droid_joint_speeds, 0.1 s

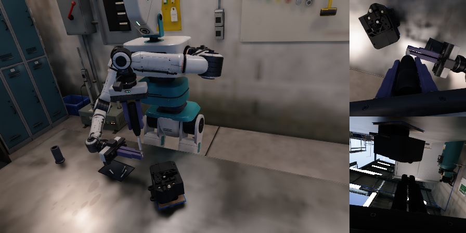R joints 34 15 -47 67 -52 58 -97, 486 102 124, 0 100 0, -100 0 0, 5. L joints 100 27 -84 88 -81 101 -93, 484 111 273, 0 0 -100, 42 -91 0, 33. Torso joints 355. Base. Camera 1073 581 703, -78 -40 -48, -41 91 -9

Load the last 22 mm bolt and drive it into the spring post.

[0.00, 0.00, 0.00, 0.00, 0.00, 0.00, 0.00, 0.95, -0.07, 0.02, -0.03, 0.05, -0.05, -0.07, 0.01, 1.00, 0.000, 0.000, 0.000, 0.00]
